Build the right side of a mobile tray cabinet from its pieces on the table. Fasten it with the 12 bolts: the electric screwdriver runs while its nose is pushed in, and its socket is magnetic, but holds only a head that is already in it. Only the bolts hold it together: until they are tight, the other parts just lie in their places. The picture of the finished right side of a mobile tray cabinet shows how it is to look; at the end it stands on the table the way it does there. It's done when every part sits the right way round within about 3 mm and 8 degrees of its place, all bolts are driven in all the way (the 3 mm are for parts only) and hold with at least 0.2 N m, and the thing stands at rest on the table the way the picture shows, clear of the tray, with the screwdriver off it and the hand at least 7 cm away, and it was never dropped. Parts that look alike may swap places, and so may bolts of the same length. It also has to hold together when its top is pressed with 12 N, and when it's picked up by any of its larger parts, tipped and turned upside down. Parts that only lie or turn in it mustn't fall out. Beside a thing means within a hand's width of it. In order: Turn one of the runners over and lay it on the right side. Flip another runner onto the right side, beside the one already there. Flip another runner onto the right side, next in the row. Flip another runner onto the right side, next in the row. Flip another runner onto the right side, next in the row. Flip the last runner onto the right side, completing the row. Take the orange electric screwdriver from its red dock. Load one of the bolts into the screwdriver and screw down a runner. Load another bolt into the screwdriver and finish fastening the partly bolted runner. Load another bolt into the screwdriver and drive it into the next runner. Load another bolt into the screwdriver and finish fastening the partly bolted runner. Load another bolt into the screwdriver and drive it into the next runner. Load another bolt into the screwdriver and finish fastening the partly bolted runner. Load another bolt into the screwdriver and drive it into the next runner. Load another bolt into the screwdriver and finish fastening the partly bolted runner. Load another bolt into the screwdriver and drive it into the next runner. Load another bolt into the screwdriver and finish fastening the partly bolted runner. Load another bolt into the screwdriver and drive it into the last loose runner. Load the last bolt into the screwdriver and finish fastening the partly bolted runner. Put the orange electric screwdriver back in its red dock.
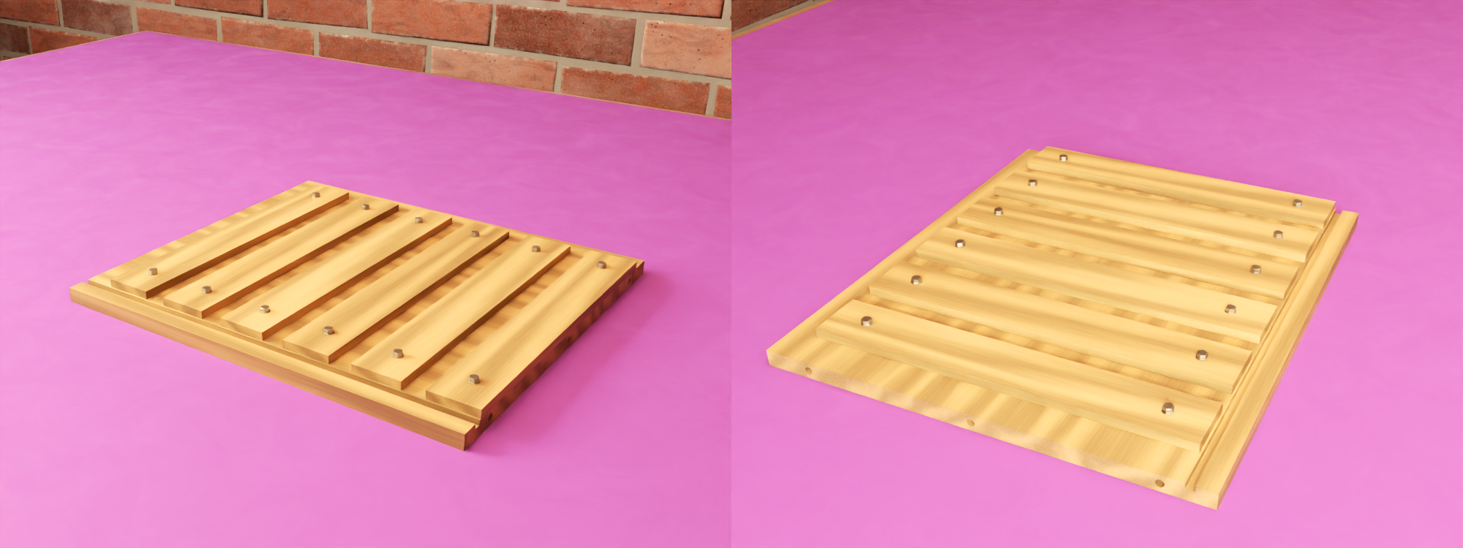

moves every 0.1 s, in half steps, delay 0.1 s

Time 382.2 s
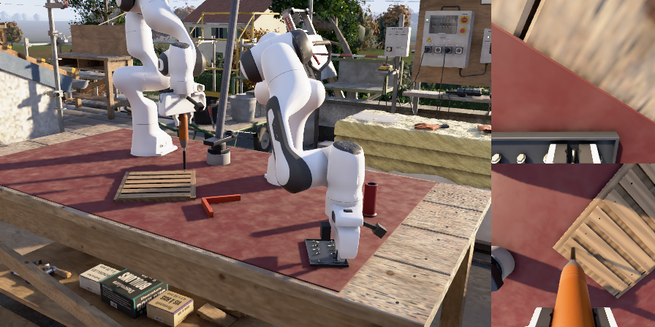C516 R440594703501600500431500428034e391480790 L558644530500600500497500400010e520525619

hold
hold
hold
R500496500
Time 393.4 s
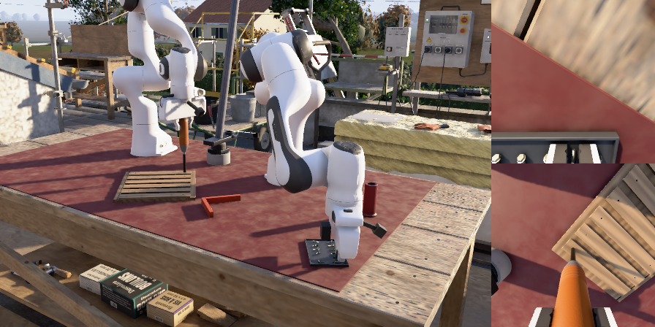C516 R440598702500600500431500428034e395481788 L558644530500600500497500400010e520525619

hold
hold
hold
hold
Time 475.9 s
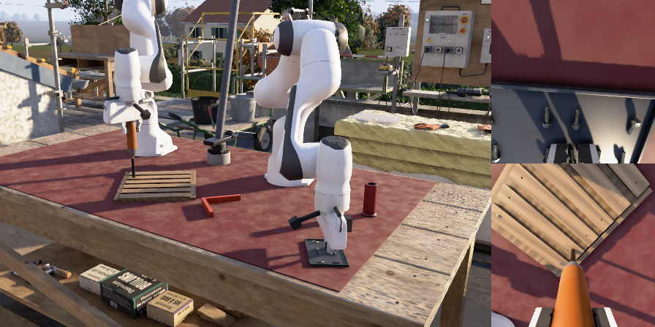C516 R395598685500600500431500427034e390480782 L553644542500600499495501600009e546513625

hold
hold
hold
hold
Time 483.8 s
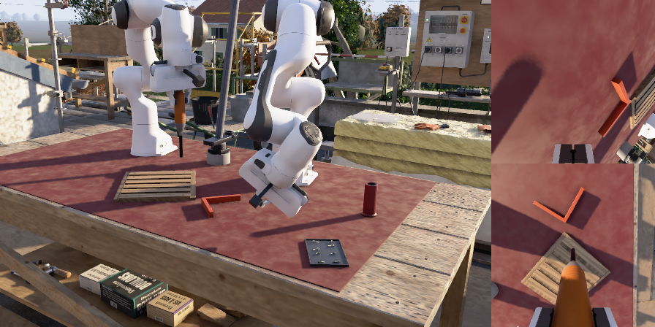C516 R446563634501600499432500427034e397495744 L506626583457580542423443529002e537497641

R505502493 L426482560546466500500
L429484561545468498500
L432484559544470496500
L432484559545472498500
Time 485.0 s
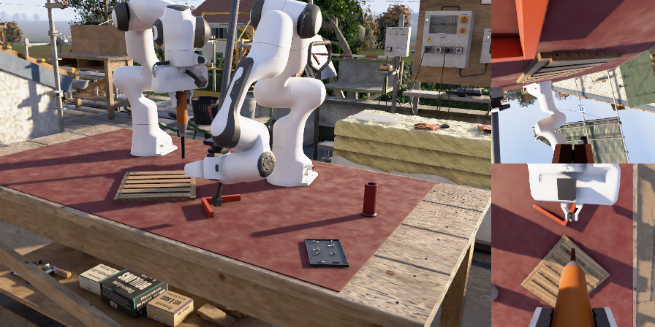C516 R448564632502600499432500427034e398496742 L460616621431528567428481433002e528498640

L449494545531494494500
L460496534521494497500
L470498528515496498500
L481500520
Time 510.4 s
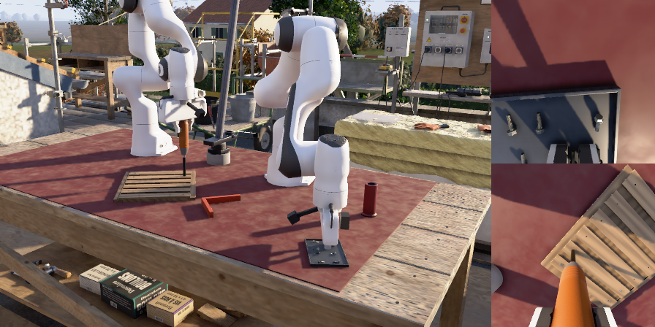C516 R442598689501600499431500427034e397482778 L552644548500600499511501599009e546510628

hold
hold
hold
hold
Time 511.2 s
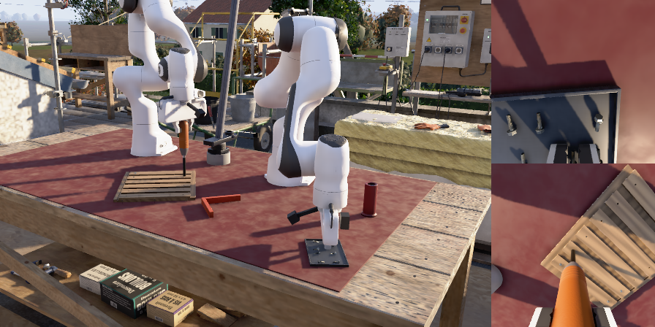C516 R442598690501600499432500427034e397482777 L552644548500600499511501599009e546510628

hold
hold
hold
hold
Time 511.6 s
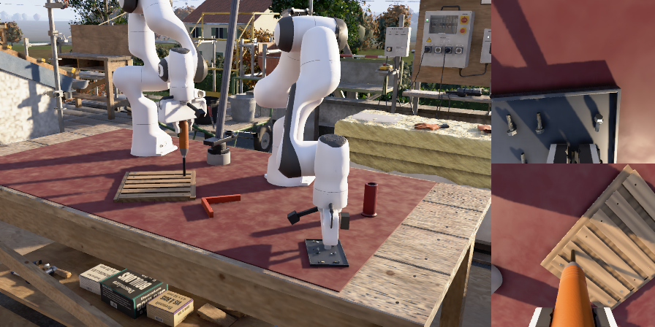C516 R442598690501600499431500427034e397482777 L552644548500600499511501599009e546510628

hold
hold
hold
hold
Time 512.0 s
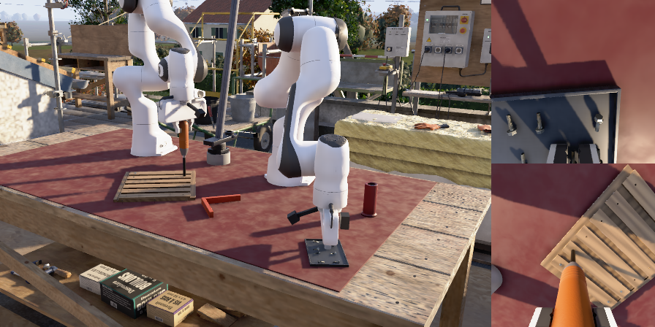C516 R442598690501600499431500427034e397482777 L552644548500600499511501599009e546510628

hold
hold
hold
hold
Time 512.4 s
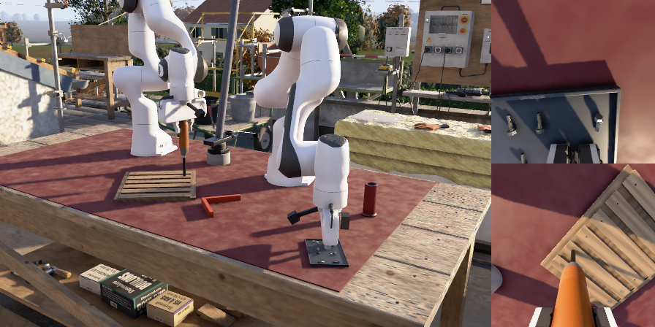C516 R442598690501600499431500427034e397482777 L552644548500600499511501599009e546510628

hold
hold
L500500500500500500491
R501504502499498498500
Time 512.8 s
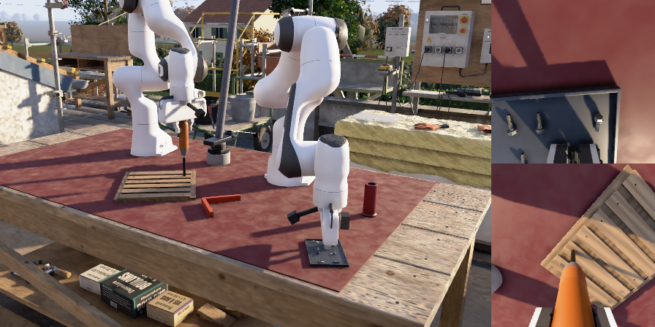C516 R442598690501600499431500427034e397482777 L552644548500600499511501599009e546510628

R501498502499492498500
R501480502499486498500
R499458503499486498500
R500454500500490500500
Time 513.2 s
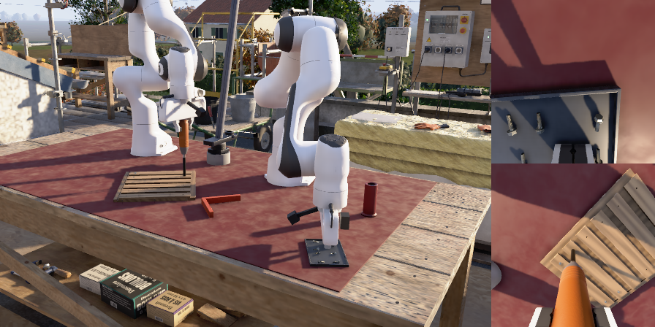C516 R442596690502600498436500423034e396481779 L552644548500600499511501599002e546510628

R500472500
hold
R500498500 L500500500
hold
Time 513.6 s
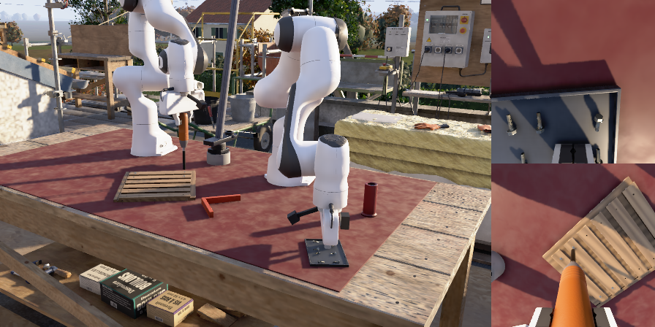C516 R441591690502600498439500421034e396481784 L552644548500600499511501599002e546510628

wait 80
R501496497 L500498500
R501494490 L500494500
R503488480 L500488500
R503482469500502500500 L498482501501498502500
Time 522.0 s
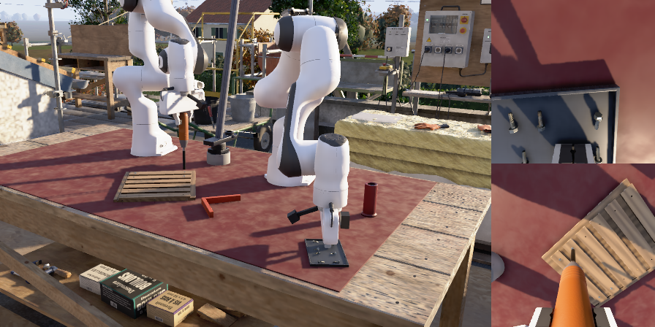C516 R442590688502600498439500421034e396481783 L552644548500600499511501599002e546509628

R503474457 L494478506504496503500
R504468442500504500500 L487474510505492504500
R508460429499504498500 L476470518507484505500
R510454416499504498500 L464470529511474508500
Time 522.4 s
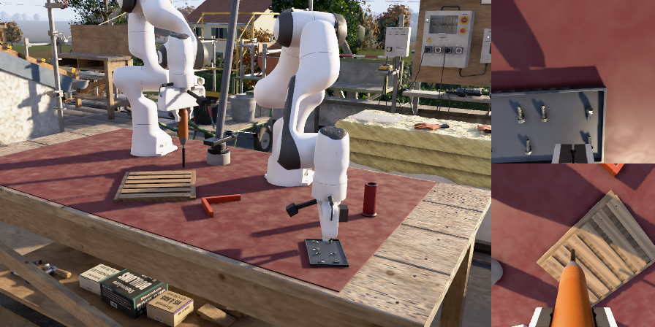C516 R443585678501600499437500422034e396482777 L550639550498600501506499600002e546506630

R510452412499504498500 L451472539518466511500
R509454414499506498500 L439478550524458514500
R509454417 L428480556527452515500
R510452416498504501500 L422482562530450513500
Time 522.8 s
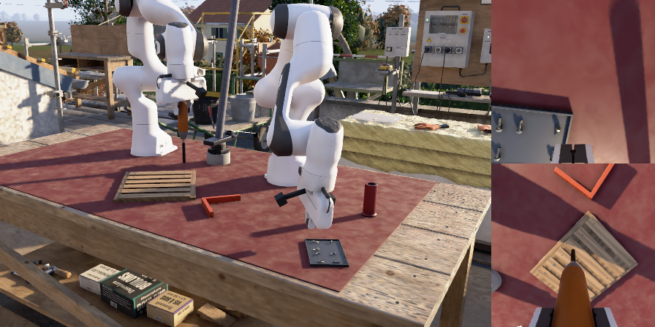C516 R445575660502600499435500424034e396484765 L539633559488598513479485597002e543501636

R509452414500504500500 L422484562535450513500
R510456416499504498500 L423486559534450511500
R508464424499504498500 L425486558534452508500
R509474438497504499500 L422484562538454506500
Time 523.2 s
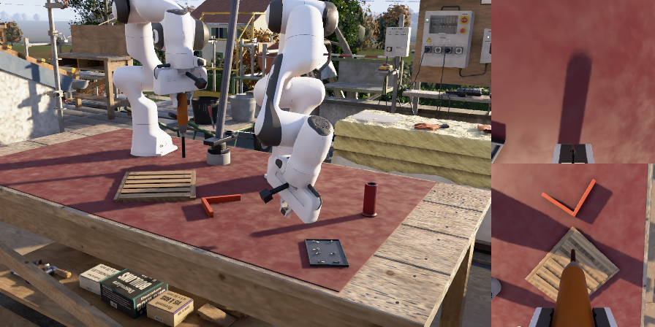C516 R447566642503600499433501426034e396490752 L523630572473592527448462576002e540497640

R505484451 L421482563542454506500
R502490467 L422482565546454504500
R503496480500502500500 L421482563547454501500
R504500491 L421484563547456499500
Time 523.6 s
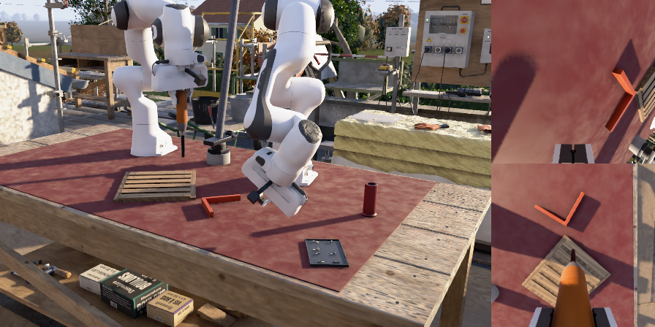C516 R447563633503600498431500427034e397495743 L507626585458581542428442539002e537495642

L421482563549460498500
L421482563551462497500
R500498500 L424482561553464496500
L426482560552468494500
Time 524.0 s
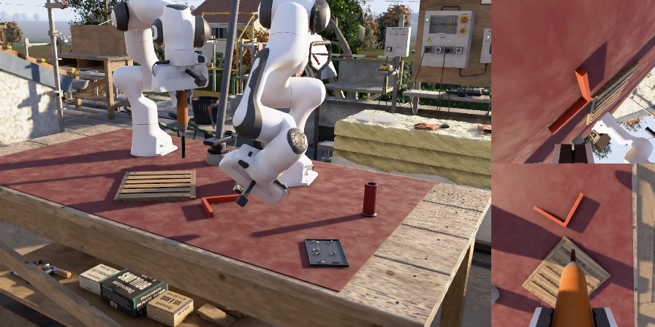C516 R448563632502600498431500428034e397496742 L490623598445565553421439494002e534495643

L426482560552472494500
L424484561553474493500
L422486562557476491500
L421484563559478487500
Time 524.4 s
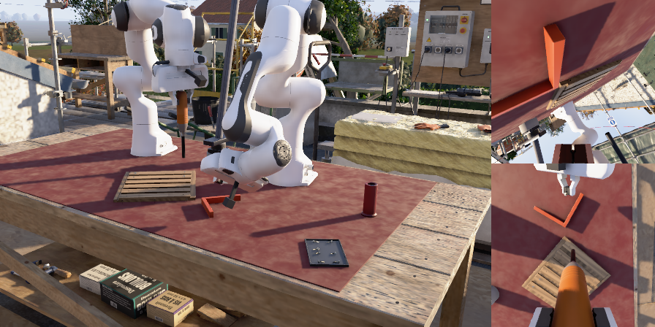C516 R448563632503600498431500428034e397496742 L474619611436545562423454455002e531496643

L422482562558480488500
L426484560553482488500
L434488553545486491500
L443492546536492494500
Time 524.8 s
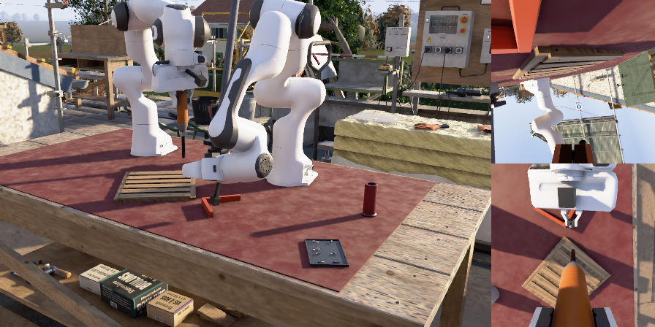C516 R448563632503600498431500428034e397496742 L458616624430525567428484432002e527498640

L456496536528494496500e493512488
L467498528519496496500
L477502520511496499500
L486502512
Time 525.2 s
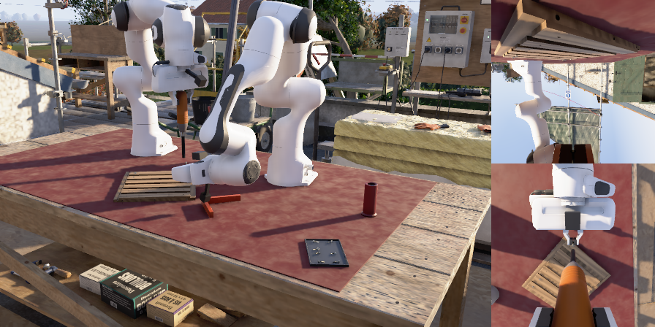C516 R448563632503600498431500428034e397496742 L449615631429515568431499428002e524500638

L494502506
L497500504
hold
hold
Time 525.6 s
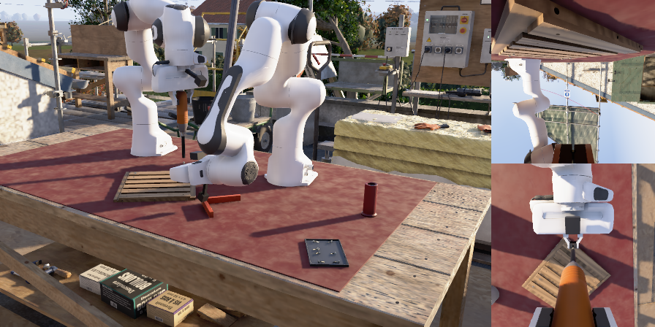C516 R448563632503600498431500428034e397496742 L448615633428515568431500427002e524501638

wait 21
R500502500
R500506500
R498510501
R498512501
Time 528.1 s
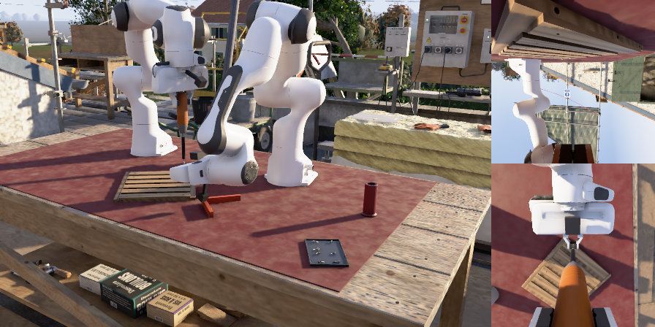C516 R448564632503600498431500428034e397496742 L448615632428515568431500427002e524501638

R500512500 L500498500
R501510502
R501508502
R500510500
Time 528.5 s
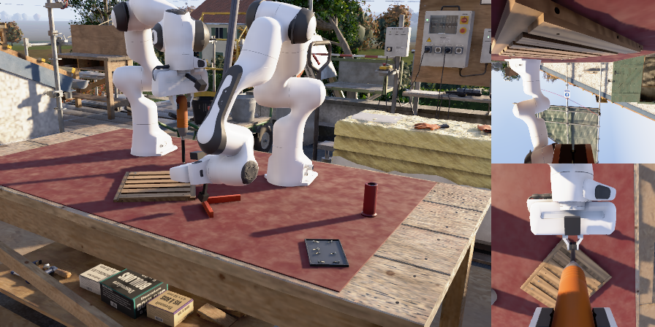C516 R448566632503600498431500428034e397496742 L448615633428515568431500427002e524500638

R500514500
R498516501
R498516501
R498514501
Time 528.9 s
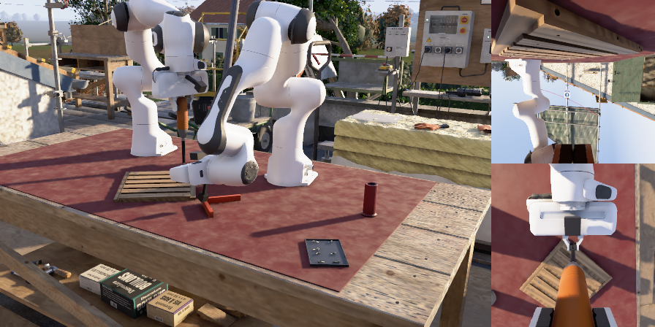C516 R448568632503600498431500428034e397496742 L448615633428515568431500427002e524501638

hold
R498508501501498502500
R498504501501486502500
R498500501500474500500
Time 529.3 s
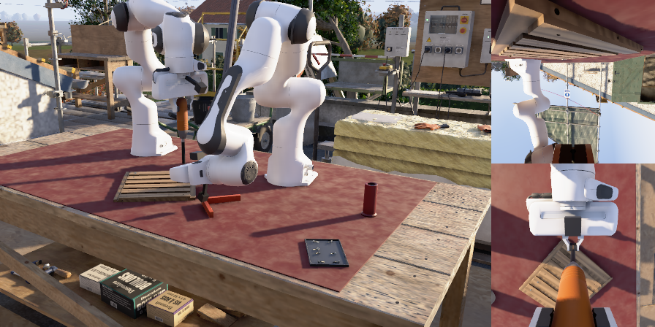C516 R448568632503600498432500426034e397496742 L448615633428515568431500427002e523501638

R500500500500478500500
hold
L500500500
R500498500500500500500 L500500500
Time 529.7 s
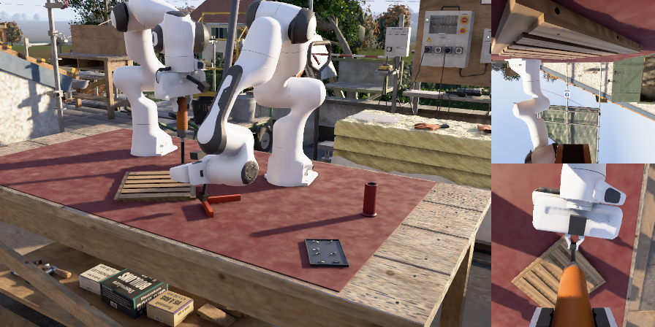C516 R448568632502600498442500419034e397496741 L448615632428515568432500427000e524500638

hold
hold
hold
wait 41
L500500500500500500514
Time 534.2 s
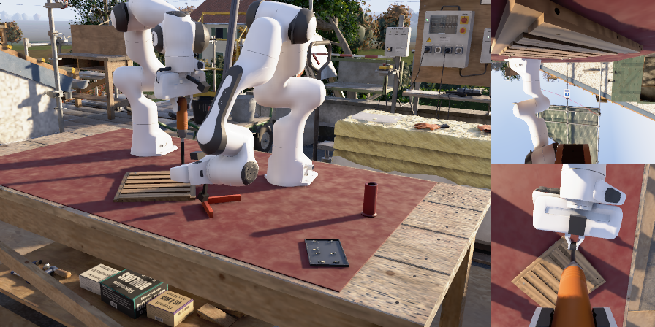C516 R448568632502600498442500419034e397496741 L448615632428515568431500427000e524501638

L500500500500500500509
hold
hold
hold
R500488500 L503498498
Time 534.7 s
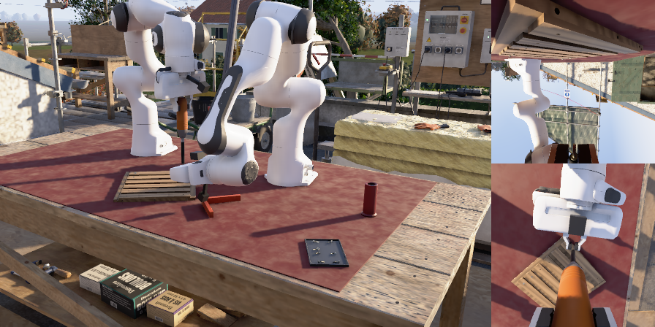C516 R448568632502600498442500419034e397496741 L448615632428515568431500427008e524501638

R500476500 L506498494
R500476500 L512498489
R499488503 L520498482497500499500
R499498510 L529498470492502502500
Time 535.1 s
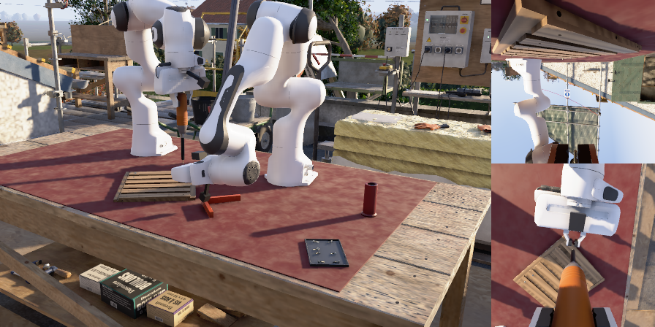C516 R448565632502600498442500419034e397496742 L450615631428515568431500427008e524500638

R498500517500502500500 L537500463486502503505
R499506531500504500500 L544502457478504506500
R497510543500504500500 L549504452471508505500
R496518558500504500500 L555508444463512507497
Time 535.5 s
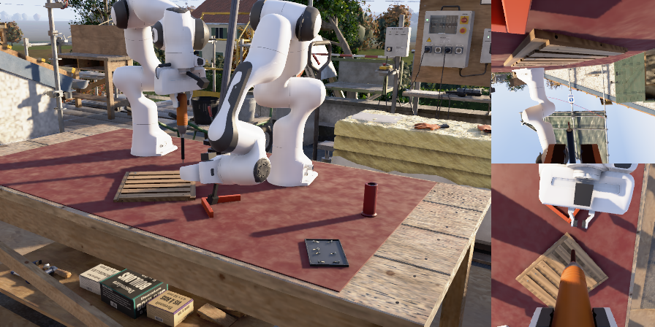C516 R447566637502600498440500420034e397494745 L458615623429522567430488430013e527499638

R494526567500506500500 L561512438453514510500
R495534576500506500500 L564516434446516510500
R492536580502506499500 L563516433443520509500
R491538583502508499500 L565516432443524509500
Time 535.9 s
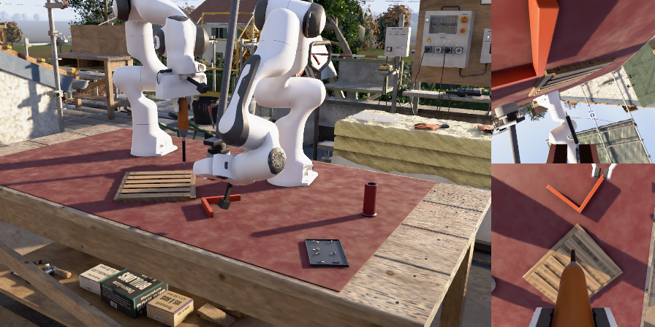C516 R446572652503600497437499422034e396488756 L471617609434540564425460447010e530498640

R490540584500508500500 L567516431445526508500
R491540578500506500500 L567514431447528507500
R492538564500506500500 L566514433448530506500
R495536549 L564514434450532505500
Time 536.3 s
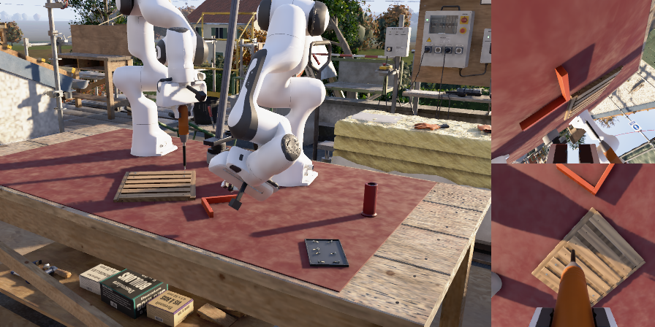C516 R444581669503600497433500426034e396483769 L486620594443560556421441483010e533497641

R496532537502502499500 L563516437453534501500
R498526524502502499500 L562516435454536500500
R500522512 L564516434454538500500
R500514504 L565516432455540498500
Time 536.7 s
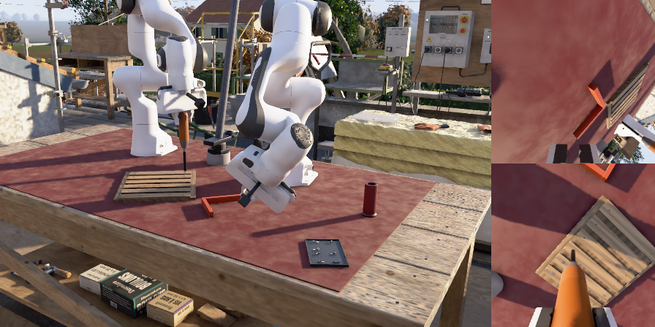C516 R443588676504600497431500427034e396482773 L499623581454577545424440525010e535497640

R498510501 L567516431457542497500
L566516431459546496500
R500500500 L569516431459546493500
L567516431461548492500
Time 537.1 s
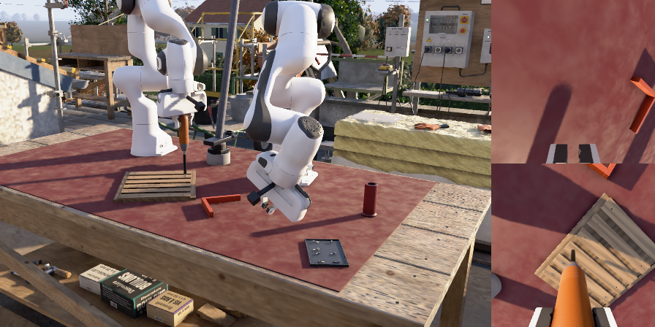C516 R443590676503600497431500427034e396483771 L514627566468589532439455565010e537499638

L568516430465548490500
L569516431467550486500
L568514430469550485500
L561518436472546486500
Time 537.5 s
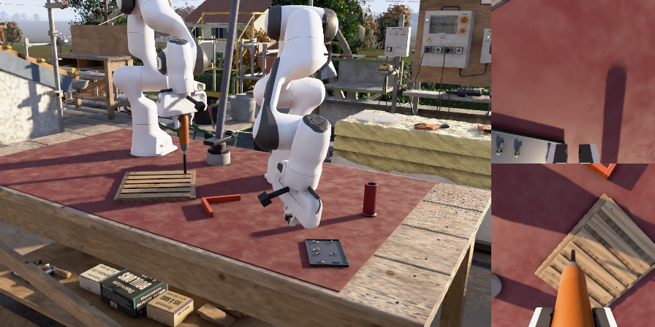C516 R443590676503600497431500427034e396483772 L529629551485597516466479592010e539502634

L555522444476542486500
L543524453481534487500
L531526465485526490500
L520524478489516492500
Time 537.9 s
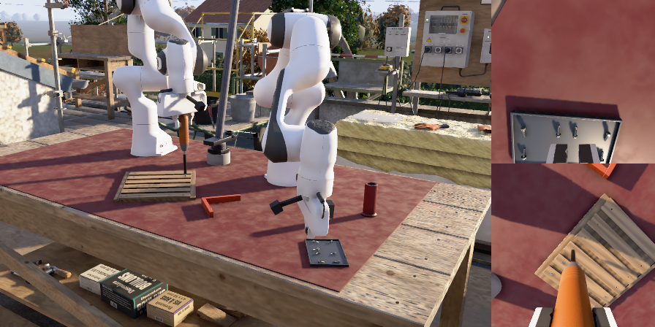C516 R443590676503600497431500427034e396483772 L540634540496600504493496600010e541507629

L513522486493510495500
L503518494
L499514498
hold
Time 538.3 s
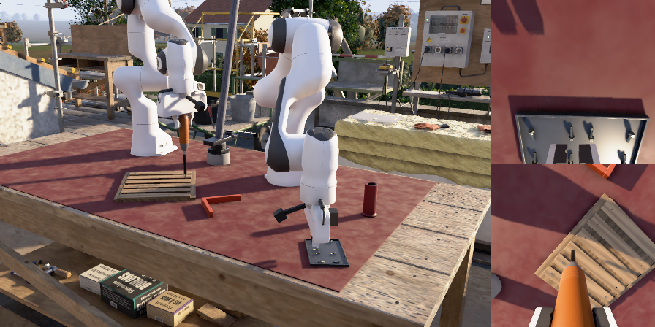C516 R443590676503600497431500427034e396483772 L542638537499600499500501600010e541511626

hold
L500502500
hold
hold
hold
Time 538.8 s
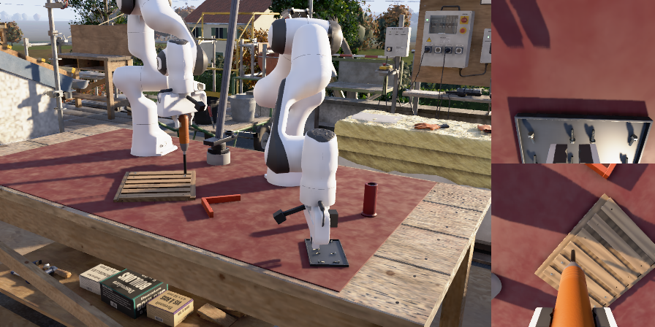C516 R443590676503600497431500427034e396483772 L542639537499600499500501600010e541511626

hold
hold
hold
hold
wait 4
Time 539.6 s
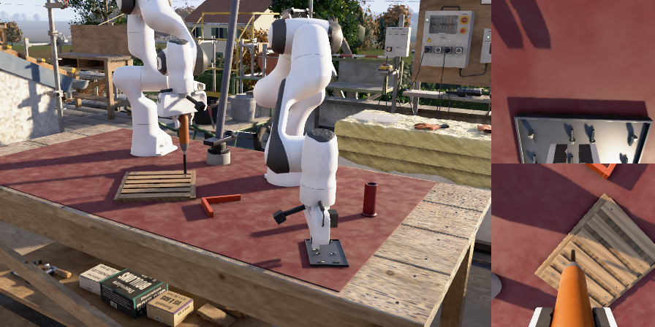C516 R443590676503600497431500427034e396483772 L542639537499600499500501600010e541511626

hold
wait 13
R500500500 L500504500
R498502501 L500508500
R495504503 L500514500
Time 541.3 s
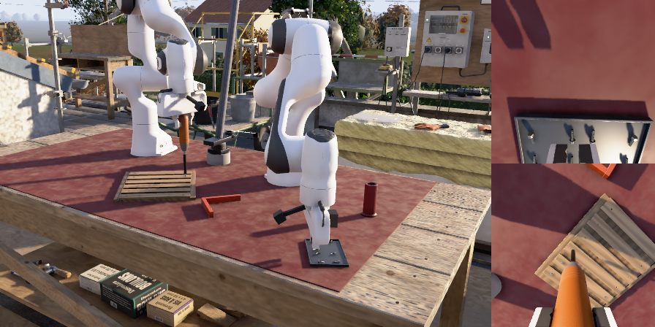C516 R443590676504600497431500427034e396483771 L542639537499600499500501600010e541512626

R496506505 L499516498
R496508505 L499518498501500497500
R496510505 L499516498
R497510502 L500514500500502500500
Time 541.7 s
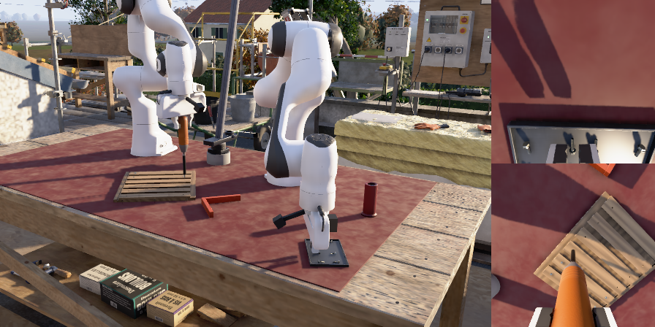C516 R443592677504600497431500427034e396483771 L542642537500600500500500600010e541514624

R498508501 L502510499
R500504500 L500506500
R500502500 L500504500
R500502500
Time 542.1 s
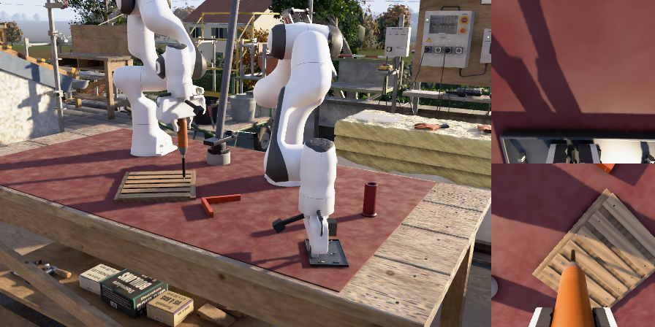C516 R442594677503600497431500427034e396483770 L542644537500600500501500600010e541515623

R500504500
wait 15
R500500500
hold
R498500501
hold
